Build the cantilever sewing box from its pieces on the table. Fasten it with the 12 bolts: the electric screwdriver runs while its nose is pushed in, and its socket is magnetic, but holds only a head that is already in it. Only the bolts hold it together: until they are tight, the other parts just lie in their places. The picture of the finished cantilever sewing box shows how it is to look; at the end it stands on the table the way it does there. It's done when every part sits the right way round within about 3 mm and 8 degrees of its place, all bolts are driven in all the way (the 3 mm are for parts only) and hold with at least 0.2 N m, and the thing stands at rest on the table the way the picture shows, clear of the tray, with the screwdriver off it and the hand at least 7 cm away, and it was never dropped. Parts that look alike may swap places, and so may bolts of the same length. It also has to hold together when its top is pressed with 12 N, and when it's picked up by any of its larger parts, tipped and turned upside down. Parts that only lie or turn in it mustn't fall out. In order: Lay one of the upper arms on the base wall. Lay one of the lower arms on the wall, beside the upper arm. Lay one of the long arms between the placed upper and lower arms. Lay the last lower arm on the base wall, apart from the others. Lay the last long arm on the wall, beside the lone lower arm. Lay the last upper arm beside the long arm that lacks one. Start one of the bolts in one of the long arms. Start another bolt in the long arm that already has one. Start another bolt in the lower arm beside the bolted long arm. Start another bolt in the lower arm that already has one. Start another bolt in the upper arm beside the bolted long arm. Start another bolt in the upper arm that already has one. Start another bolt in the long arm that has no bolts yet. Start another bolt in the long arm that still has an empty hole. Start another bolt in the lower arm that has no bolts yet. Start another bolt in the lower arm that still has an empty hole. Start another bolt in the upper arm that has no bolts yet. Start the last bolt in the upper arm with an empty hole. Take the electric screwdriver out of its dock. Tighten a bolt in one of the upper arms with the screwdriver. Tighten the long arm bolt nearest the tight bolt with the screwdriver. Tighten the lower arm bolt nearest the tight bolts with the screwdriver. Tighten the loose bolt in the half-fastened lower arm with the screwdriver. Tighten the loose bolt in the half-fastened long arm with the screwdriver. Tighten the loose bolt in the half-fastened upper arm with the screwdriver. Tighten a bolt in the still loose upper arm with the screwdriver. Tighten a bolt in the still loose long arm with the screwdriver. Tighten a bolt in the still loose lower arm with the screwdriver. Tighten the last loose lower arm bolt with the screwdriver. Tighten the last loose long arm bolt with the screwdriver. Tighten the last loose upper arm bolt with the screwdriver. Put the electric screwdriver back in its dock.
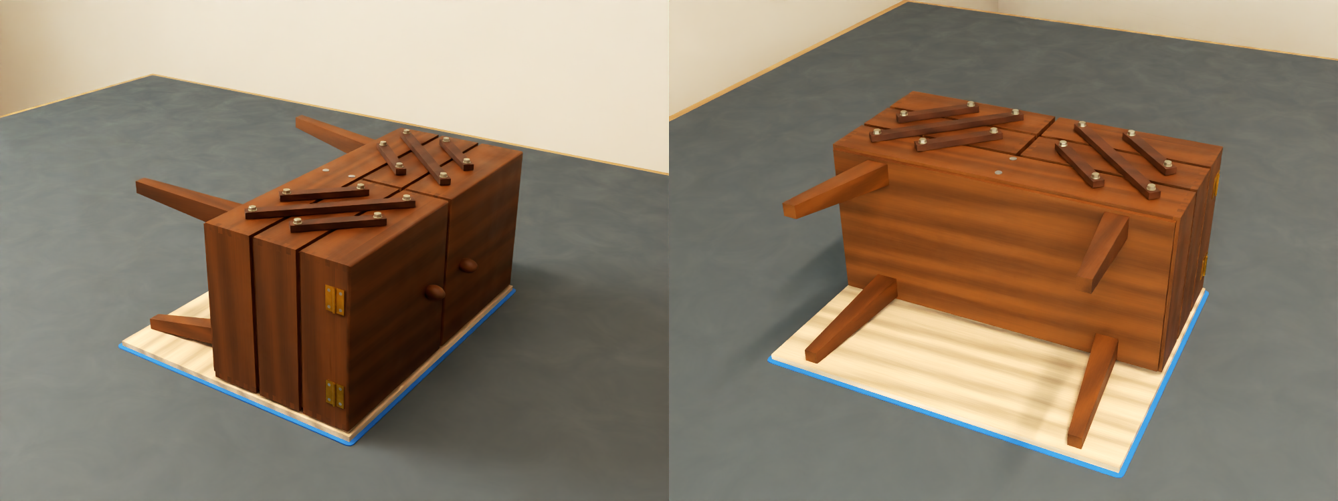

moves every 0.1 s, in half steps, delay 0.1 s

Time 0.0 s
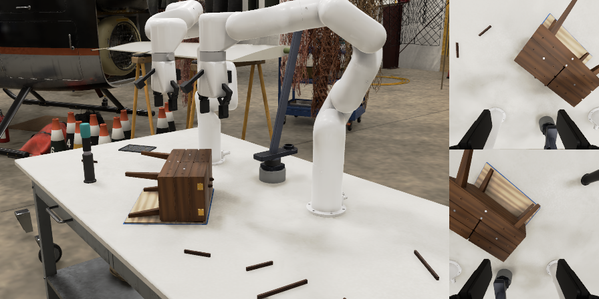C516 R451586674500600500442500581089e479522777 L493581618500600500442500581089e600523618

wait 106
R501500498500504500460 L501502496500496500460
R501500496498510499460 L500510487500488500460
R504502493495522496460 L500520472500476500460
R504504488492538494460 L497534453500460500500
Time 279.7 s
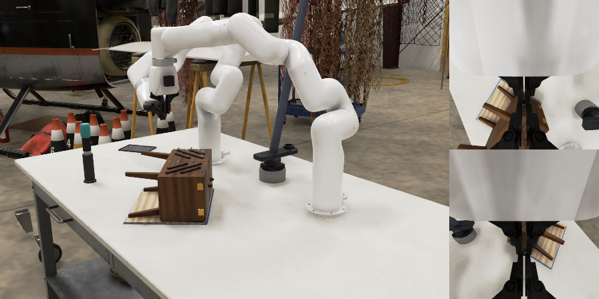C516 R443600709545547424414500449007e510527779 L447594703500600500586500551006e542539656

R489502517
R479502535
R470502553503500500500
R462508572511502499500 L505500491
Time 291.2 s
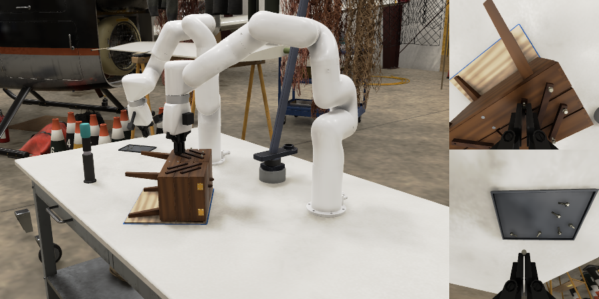C516 R409645820515595527408504538002e472521767 L463619658500600500561500579006e561523635

hold
L500502500
hold
L498502499
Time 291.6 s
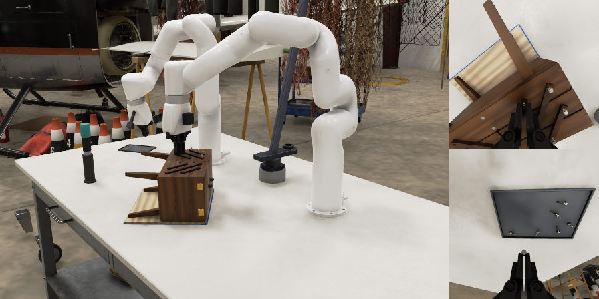C516 R408644820516595527408504538002e472521767 L462619658500600500561500579006e561523635

hold
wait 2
L498502499499502502500
L497504497499520502500
L495506496500546500500
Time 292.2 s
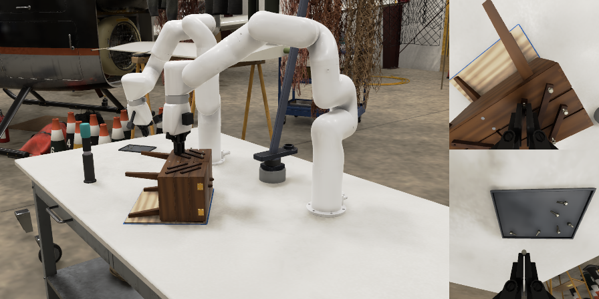C516 R408644820516595527408504538002e472521767 L462619658500600500562500579006e561523635

L491506495500574500500
L489506494499596502500
L488506496499610502500e492504509
L487506497500614500500
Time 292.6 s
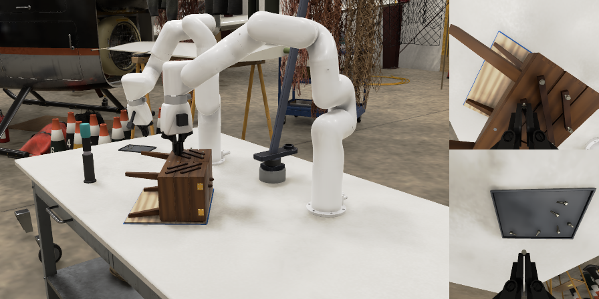C516 R408644820516595527408504538002e472521767 L461619657500600500592500540006e560524635

L487504500499614502500
L487504503499616502500
L489504504499616502500
L489504507502618501500
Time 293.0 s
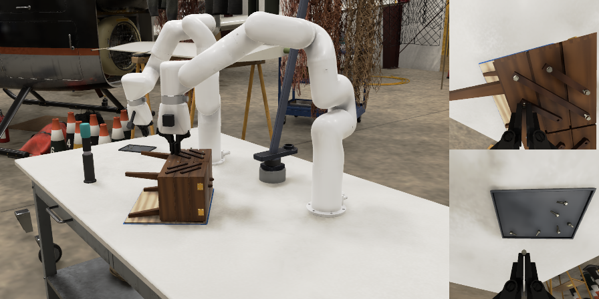C516 R408644820516595527408504538002e472521767 L459619657500600500592500461006e558524636

L491506508502616501500
L494506511502614501500
L496506512500614503500
L498506512502616501500
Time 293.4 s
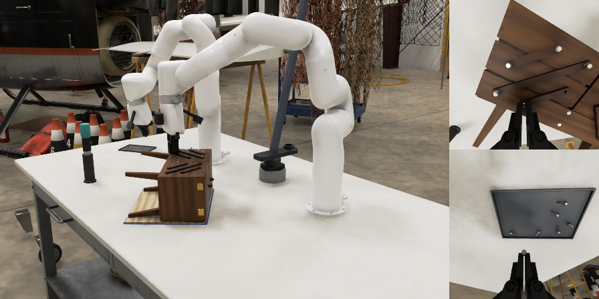C516 R408644820516595527408504538002e472521767 L457619659500600500531500405006e556525636

L501504511500616500500
L504504511502614501500
L505504509502616501500
L506504508500614500500
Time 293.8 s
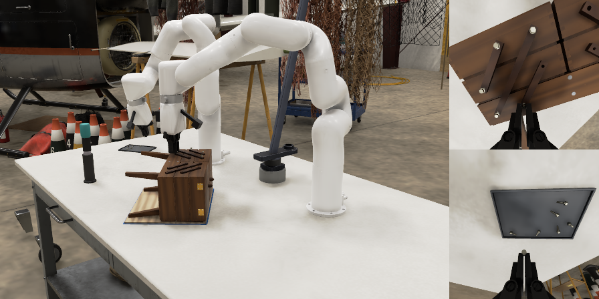C516 R408644820516595527408504538002e472521767 L458619661500600500450500413006e556525635

L511504506500618500500
L512504504503616500500
L512504502501618498500
L513506500498616499500
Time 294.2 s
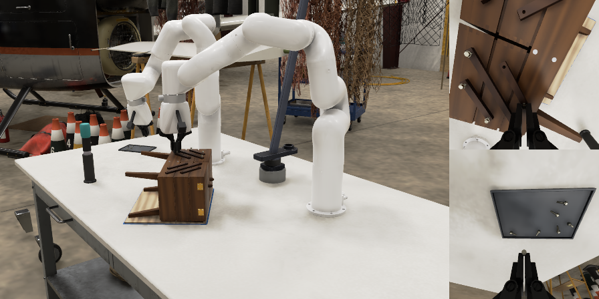C516 R408644820516595527408504538002e472521767 L460619663499600501402499478006e557524634

L513506497500614500500
L512504494501612498500
L507502495500586497500
L503500497498548499500
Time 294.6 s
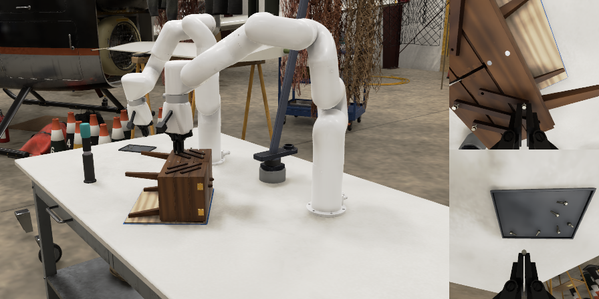C516 R408644820516595527408504538002e472521767 L462619662499600501418499557006e559524633

L500498500500520500500
L499496502500506500500
hold
hold
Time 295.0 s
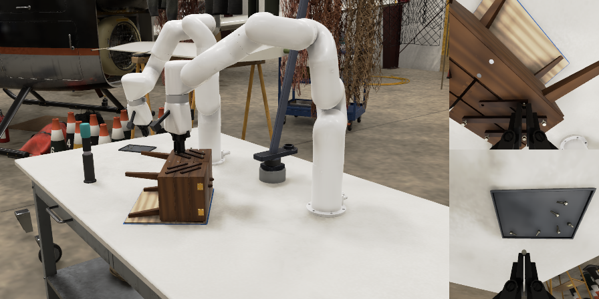C516 R408644820516595527408504538002e472521767 L462619662500600500433500574006e559524632

hold
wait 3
L499500502e504500508
L500504500502506501500
L501504498502526501500
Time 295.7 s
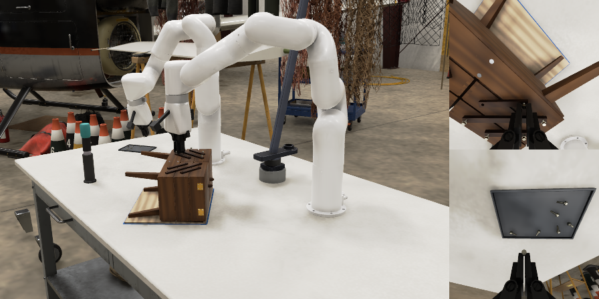C516 R408644820516595527408504538002e472521767 L462619662500600500433500574006e559524633

L503506497500546500500
L504506495500556500500
L502504494500558500500
L502504494500558500500
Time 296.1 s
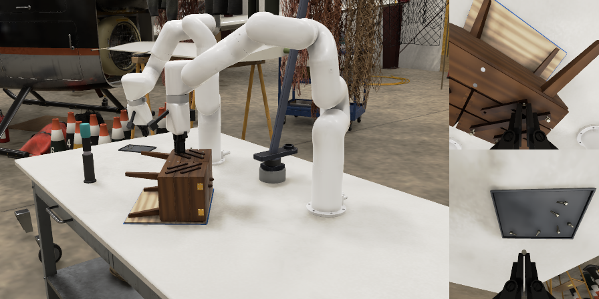C516 R408644820516595527408504538002e472521767 L463619661500600500455500589006e560523633

L502502494500552500515
L501502496500532500506
hold
L500500500500502500500
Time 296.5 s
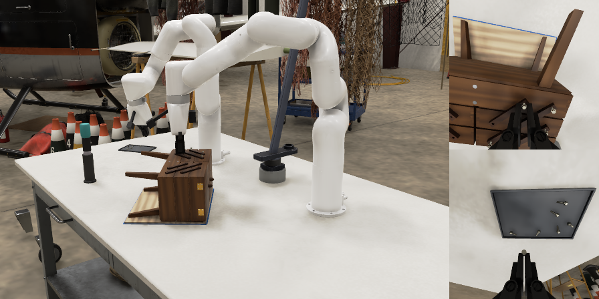C516 R408644820516595527408504538002e472521767 L463619660500600501488499599012e560523632

hold
hold
hold
hold
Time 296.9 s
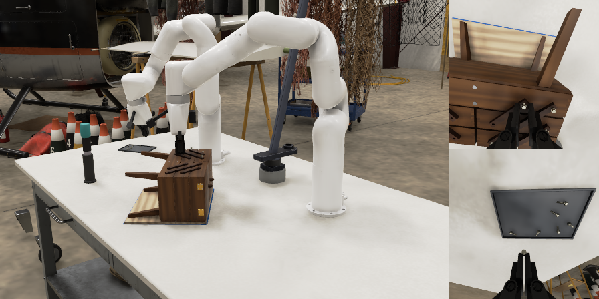C516 R408644820516595527408504538002e472521767 L463619660500600501489499599012e560523632

hold
hold
hold
hold
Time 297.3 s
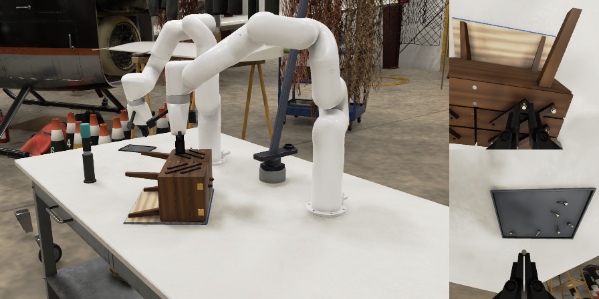C516 R408644820516595527408504538002e472521767 L463619660500600501489499599012e560523632

hold
hold
hold
hold
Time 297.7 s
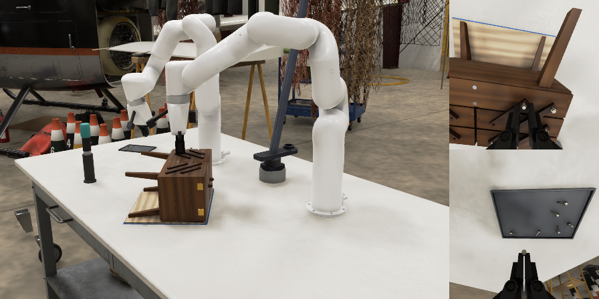C516 R408644820516595527408504538002e472521767 L463619660500600501489499599012e560523632

hold
R501498496498500499500 L500496500
R503492484495498496500 L500482500500498500500
R504482467491494495500 L502468504499484502500
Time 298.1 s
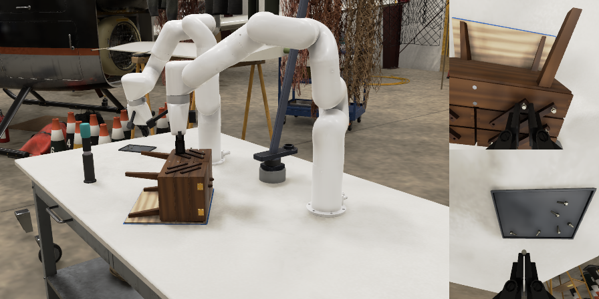C516 R409644820516595526408505538002e472521766 L463619660500600501489499599012e560523632

R507472447484492495500 L506464512500454500500
R511466429476488491500 L512470520498428499500
R513460415473486489500 L515472520498410499500
R516458405469484488500 L517472524500402500500
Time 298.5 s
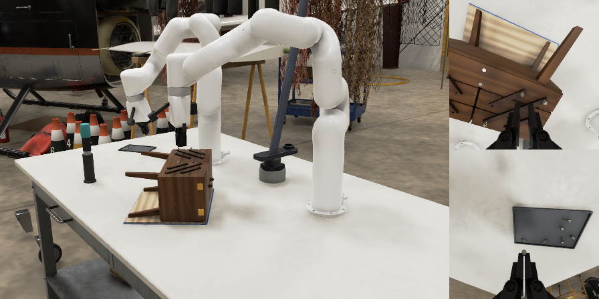C516 R410639809518597517406512531002e480520766 L464612662500600500460500592012e563522632

R520454400463482488500 L517474524500398500500
R526456402459480487500 L518476525500398500500
R527456403456478487500 L518476525500396500500
R531460404455478489500 L517474524500396500500
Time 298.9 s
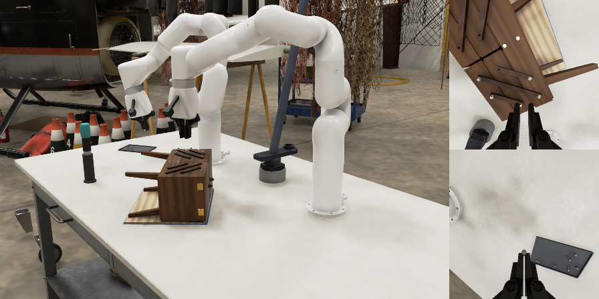C516 R414630789525597497404525514002e490521766 L468607667500600500409500541012e566522631

R533458406454480491500 L517476524501396498500
R534458404452480492500 L514476524500396500500
R531458404453480495500e517504517 L513478526500398500500
R529456407451480496500 L514476527500398500500
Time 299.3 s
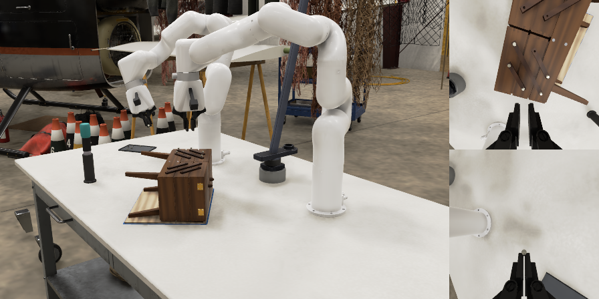C516 R421621769533590472406532490002e495521768 L471602672500600500406500467012e568521631

R527456406450482498500 L509478523500396500500
R526456405452482499500 L507478523500398500500
R529456405450484501500 L503480528500396500500
R530454406449484502500 L498478527500396500500
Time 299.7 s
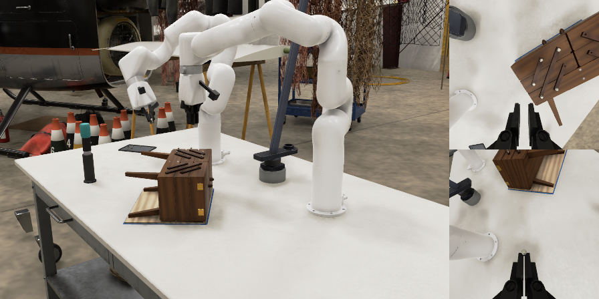C516 R427612750540576449409525467002e499522771 L473597678499600500453500412012e569521632

R530454406451488504500 L496482527500396500500
R531460409456490503500 L491482526500398500500
R531468412463492504500 L486484527500398500500
R533478418472494503500 L477484528500398500500
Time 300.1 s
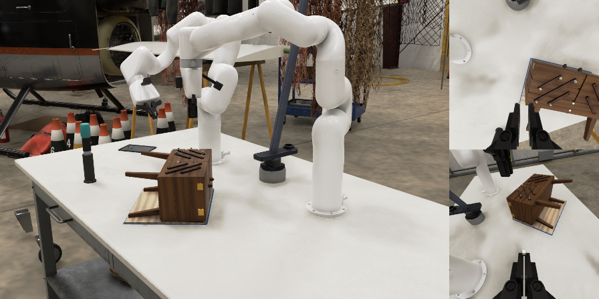C516 R433603730544557431413509452002e502523774 L472593683499600500527500404012e567522633

R535488425482498503500 L469482529500396500500
R536496437489500501500 L460484530500396500500e462514528
R530500450 L452484528502398501500
R521500465 L446488528500398500500
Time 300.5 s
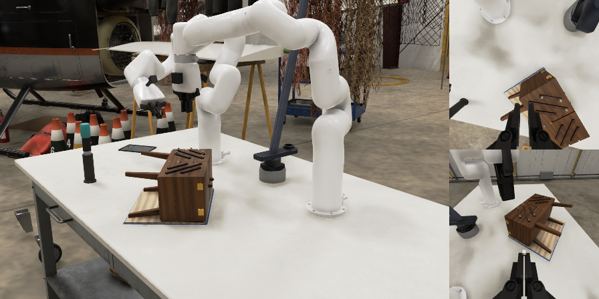C516 R440600714546547425414500448002e507525777 L466589689500600500585500448012e560524637

R512500479 L442488533500396500500
R508500491 L441490537500400500500
L442494540500412500500
L449502541500432500500
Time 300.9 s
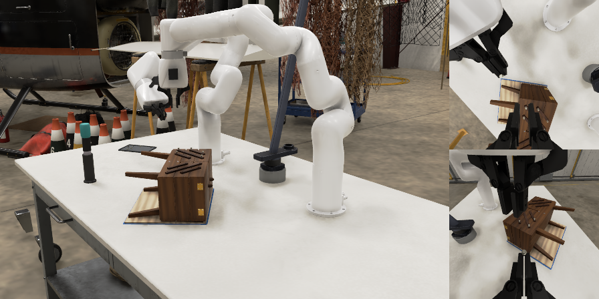C516 R443600709545547424414500449002e509527778 L454586696500600500598500520012e548531646

R500500500 L459508544500458500500
L471508536
L484506526500496500500
L493504515
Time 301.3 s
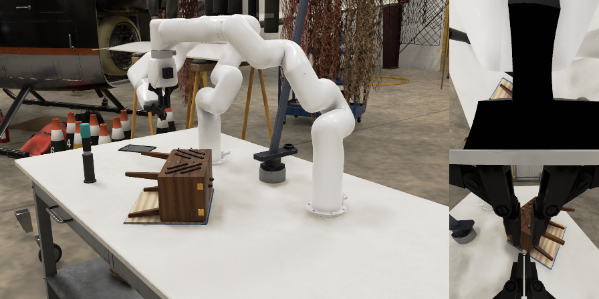C516 R443600709545547424414500449002e510527778 L446587704500600500586500551012e537541653

L496500507502500501500
L499500502
hold
hold
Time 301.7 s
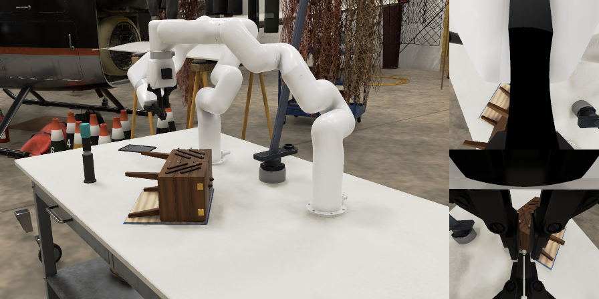C516 R443600709545547424414500449002e510527778 L445588706500600500586500551012e535543655

L500500500
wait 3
L501502498
L504506495
L506512492
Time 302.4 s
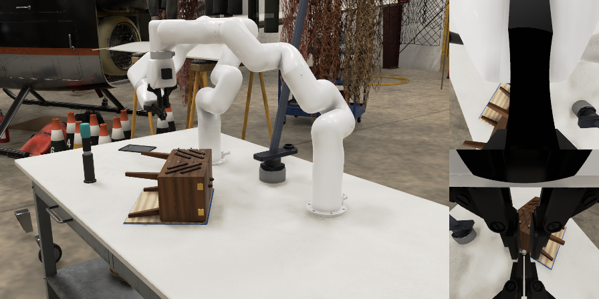C516 R443600709545547424414500449002e510527778 L445588706500600500586500551012e536543654

L509518489
L509518486
L506514489
L505512494
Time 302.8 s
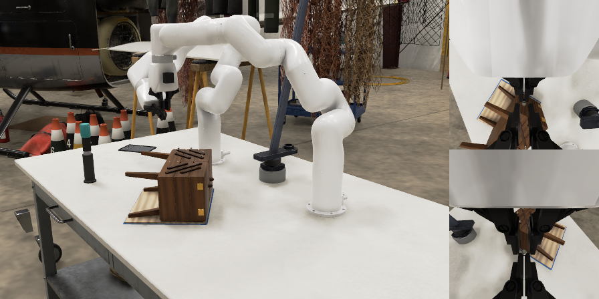C516 R443600709545547424414500449002e510527778 L447591704500600500586500551012e539539653

L503512497
L501510498
L500506500
L500504500
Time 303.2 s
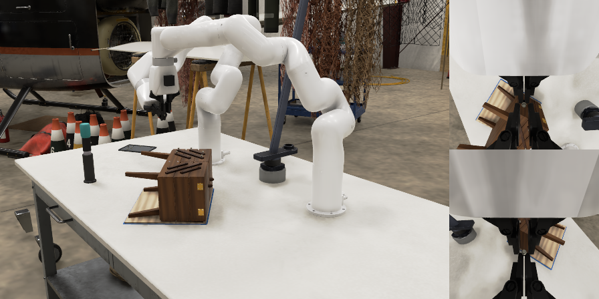C516 R443600709545547424414500449002e510527778 L447594703500600500586500551012e540538652

hold
hold
L500502500500500500488
hold
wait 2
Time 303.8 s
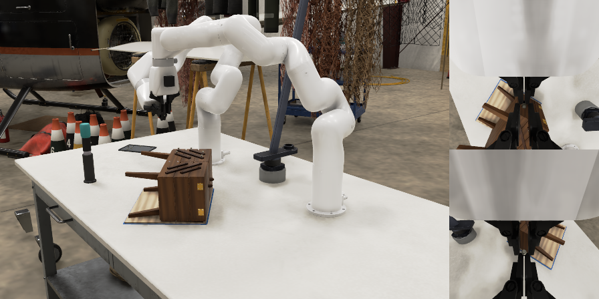C516 R443600709545547424414500449002e510527778 L447594703500600500586500551010e540538652

hold
hold
hold
hold
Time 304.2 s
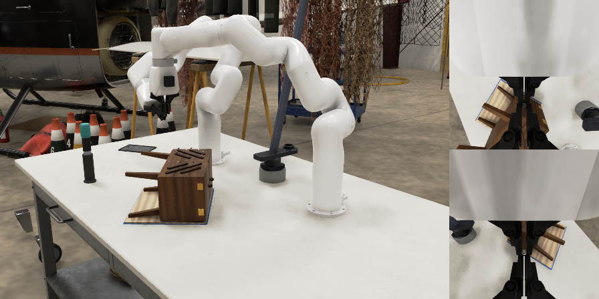C516 R443600709545547424414500449002e510527778 L447594703500600500586500551006e540538652

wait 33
R500500500500500500514
R500500500500500500503
R499500502
R493500512
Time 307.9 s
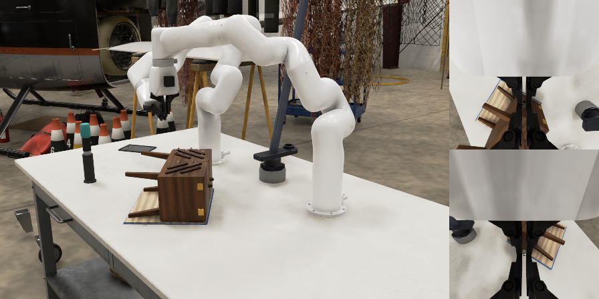C516 R443600709545547424414500449011e510527778 L447594703500600500586500551006e540538652

R484500526
R471500548500498503500 L500498500
R458502567500496510500 L503498497
R444506581497490523500 L507498488
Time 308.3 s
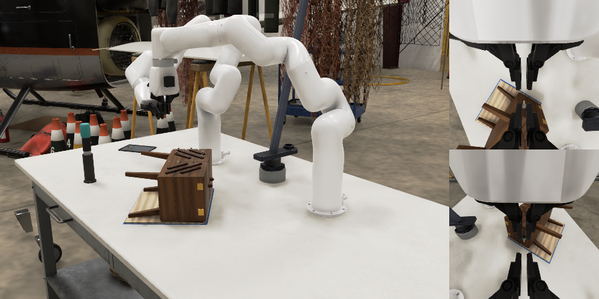C516 R439600716545548424415498448008e507526777 L447594703500600500586500551006e540538652

R436512585494480536500e447486495 L514498473
R430512582493474546500 L522498451
R427512583494468555500 L529496433
R429510581496464556500 L534498417
